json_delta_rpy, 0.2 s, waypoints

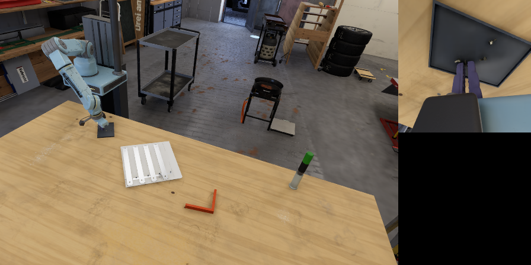R 423 377 777, -18 8 -98, 39 92 0, 6. Base. Camera 1415 1233 1691, -79 -19 -58, -32 94 12

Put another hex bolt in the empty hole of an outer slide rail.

{"arm": {"position": {"x": 0.2, "y": -0.2, "z": 0.1}, "grip": 0.29}, "base": {"forward": 0.0, "left": 0.2, "turn_left": 0.0}}
